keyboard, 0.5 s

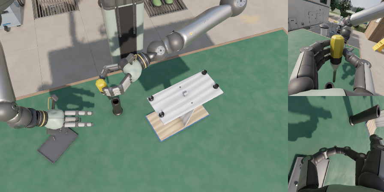R -269 820 335, 62 74 26, 78 -61 -15, 0, tips 0 -8 128, 23 88 140, 0 5 130, -23 92 138. L -128 608 382, -80 13 -58, -60 -13 79, 27, tips 0 24 145, 23 -21 146, 0 -20 146, -23 -20 147. Base. Camera 1634, 2 87 49, 100 -2 0

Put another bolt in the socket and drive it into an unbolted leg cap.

R> d43 r13 w29 i20 e21 l11 L> x15 ring 0 1 -1
